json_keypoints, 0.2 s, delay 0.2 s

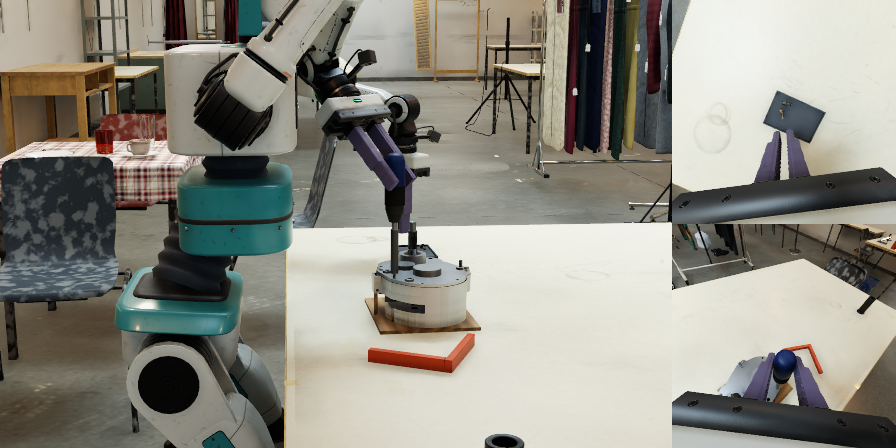R 312 -109 251, 50 -51 -70, -71 -70 0, 34. L 373 396 60, -1 0 -100, 59 -81 -1, 11. Base. Camera 140 -1693 519, 4 98 -21, 100 -4 -1
{"right": {"points": [252.7, -47.7, 335.3, 331.6, -89.7, 250.7, 293.1, -127.7, 251.0]}, "left": {"points": [373.4, 395.6, 179.5, 381.9, 383.7, 59.5, 363.8, 408.4, 59.6]}, "base": [0.0, 0.0, 0.000]}

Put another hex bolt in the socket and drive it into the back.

{"right": {"points": [252.8, -47.9, 333.4, 328.2, -92.5, 248.5, 296.8, -123.5, 248.4]}, "left": {"points": [373.4, 395.7, 179.5, 381.8, 383.8, 59.4, 363.7, 408.5, 59.6]}, "base": [0.1, 0.0, 0.000]}
